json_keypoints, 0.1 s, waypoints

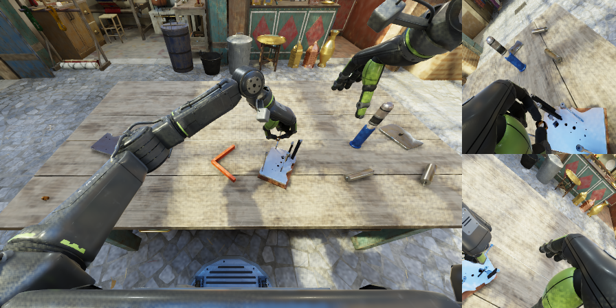R 453 -281 341, 0 0 -100, 100 0 0, 96, tips 15 -12 123, 21 106 124, 4 106 125, -13 107 122, -28 104 102. L 486 -158 174, 1 -5 -100, -9 99 -5, 3, tips 18 -33 107, 19 -58 108, 6 -45 63, -10 -43 56, -22 -42 51. Base. Head 0 50. Camera 100 -3 556, 64 0 -77, 0 -100 0
{"right": {"points": [453.5, -281.7, 461.4, 395.5, -281.4, 341.4, 511.5, -281.2, 341.4], "thumb": [15.0, -12.0, 123.1], "index": [21.1, 105.7, 124.2], "middle": [4.0, 106.3, 125.3], "ring": [-12.5, 106.8, 121.6], "little": [-28.1, 104.4, 102.2]}, "left": {"points": [485.0, -151.5, 293.6, 484.9, -146.2, 173.2, 487.1, -169.5, 174.4], "thumb": [17.9, -32.9, 106.9], "index": [18.8, -57.8, 108.5], "middle": [6.5, -44.7, 62.6], "ring": [-10.1, -43.4, 55.8], "little": [-22.1, -42.0, 50.8]}, "base": [0.0, 0.0, 0.000], "head": [0.001, 0.872]}

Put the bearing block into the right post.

{"right": {"points": [453.0, -281.9, 461.3, 395.7, -281.8, 341.0, 511.7, -280.4, 341.7], "thumb": [14.9, -11.9, 123.1], "index": [21.1, 105.6, 124.3], "middle": [3.9, 106.2, 125.3], "ring": [-12.6, 106.7, 121.6], "little": [-28.2, 104.3, 102.2]}, "left": {"points": [488.7, -144.4, 250.7, 488.3, -140.2, 130.4, 491.6, -160.6, 131.4], "thumb": [18.7, -38.7, 103.1], "index": [19.2, -51.5, 105.5], "middle": [6.5, -44.8, 62.6], "ring": [-9.8, -43.7, 55.5], "little": [-21.6, -41.3, 51.3]}, "base": [0.1, -0.1, 0.000], "head": [0.007, 0.872]}
